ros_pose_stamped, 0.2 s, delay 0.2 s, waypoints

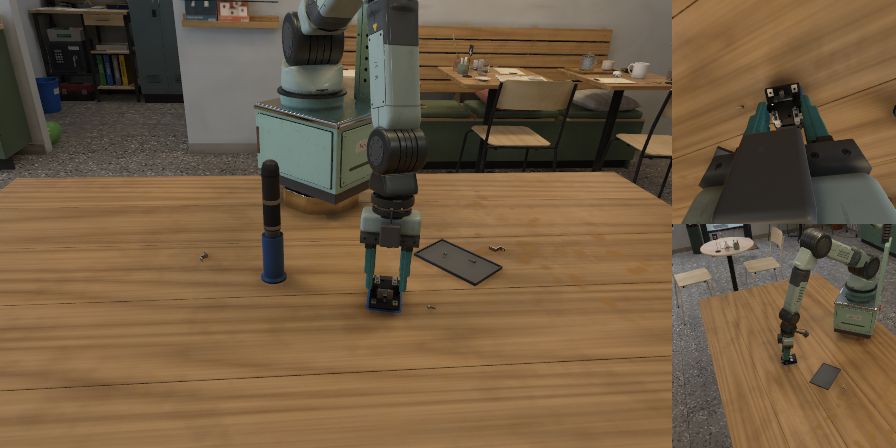R 268 378 50, 11 8 -99, 53 -85 0, 46. Camera 868 742 508, -70 -55 -45, -63 77 3
pose: {position: {x: 0.2676, y: 0.3777, z: 0.0499}, orientation: {x: -0.959, y: -0.275, z: -0.065, w: 0.021}}
gripper: {position: 0.0457}

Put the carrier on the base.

pose: {position: {x: 0.2685, y: 0.3773, z: 0.0490}, orientation: {x: -0.959, y: -0.275, z: -0.065, w: 0.021}}
gripper: {position: 0.0537}
